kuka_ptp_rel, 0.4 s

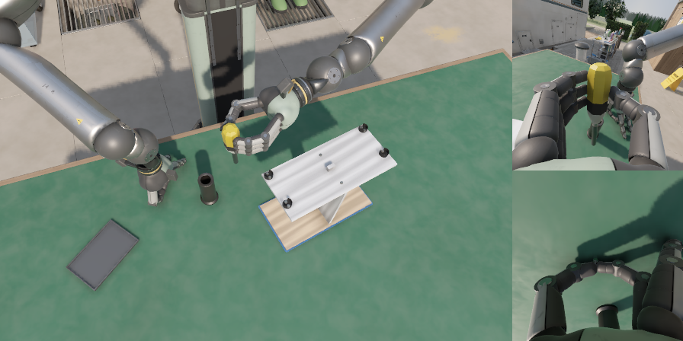R joints 35 55 -70 97 -66 -29 -27, 383 -310 760, -4 3 -100, -84 54 5, 0, tips 0 -9 128, 23 95 135, 0 5 130, -23 95 135. L joints 29 35 -65 111 -13 0 138, 461 -125 1037, 29 -95 -13, -94 -31 14, 26, tips 0 24 145, 23 -20 146, 0 -20 146, -23 -20 147. Torso joints 841. Base. Camera 863 -233 1634, -46 18 -87, 33 94 2

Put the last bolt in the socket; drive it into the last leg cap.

R: PTP_REL {A1 -2.30, A2 -0.51, A3 3.39, A4 -0.38, A5 -1.20, A6 -0.96, A7 -0.97}
R: SET_thumb({thumb_x 0.0, thumb_y 1.4, thumb_z -1.2})
R: SET_index({index_x 0.0, index_y -2.4, index_z 1.4})
R: SET_ring({ring_x 0.0, ring_y -2.4, ring_z 1.4})
L: PTP_REL {A1 0.02, A2 -0.06, A3 -0.02, A4 -0.12, A5 -0.01, A6 0.05, A7 -0.01}
L: GRIP(11.5)
